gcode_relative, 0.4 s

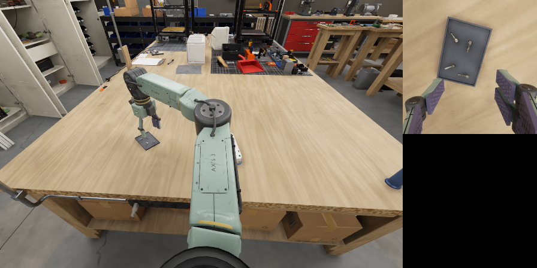R 813 269 80, 0 0 -100, 87 -50 0, 69. Base. Camera 239 5 567, 75 3 -66, 5 -100 0

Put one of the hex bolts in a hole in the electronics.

M100 (base) -4.0 17.0 0.0
